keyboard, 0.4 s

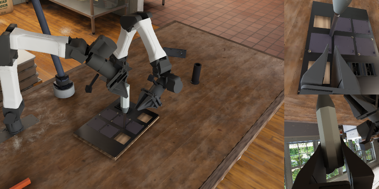R -40 681 910, 79 62 1, -1 1 100, 34. L 11 798 968, -57 50 -65, -76 0 66, 12. Camera 883, 2 60 80, 100 -4 0

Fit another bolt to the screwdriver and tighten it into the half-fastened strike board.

R> f1 x10
